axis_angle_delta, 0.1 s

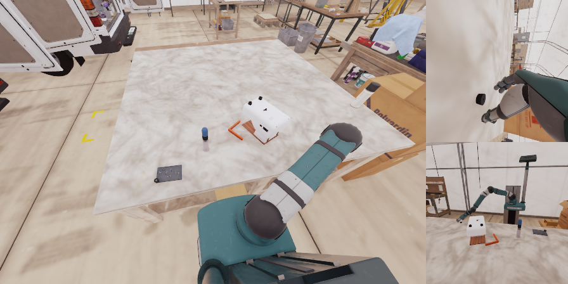R 413 -668 41, -18 -67 -72, 93 -35 9, 63, tips 15 12 127, 23 90 128, 6 91 126. Base. Camera 13 160 801, 59 -10 -80, -17 -99 0

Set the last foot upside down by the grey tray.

position: 0.0 0.0 0.1; rotation: 0.68 -0.50 -0.54 12.0; gripper: 4.3; thumb: 0.1 1.4 -0.2; index: 0.0 -0.8 -0.1; middle: 0.0 -0.8 -0.1
base: 0.0 0.0 0.0
